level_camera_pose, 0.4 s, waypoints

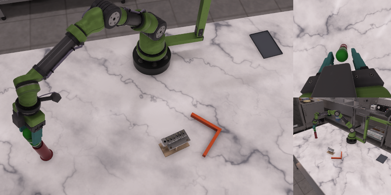R -376 901 390, -22 94 -25, -74 0 67, 58. Camera 1096, 0 86 50, 100 0 0
R406725348478594475426500567058

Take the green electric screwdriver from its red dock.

R403737345477594475426500567058
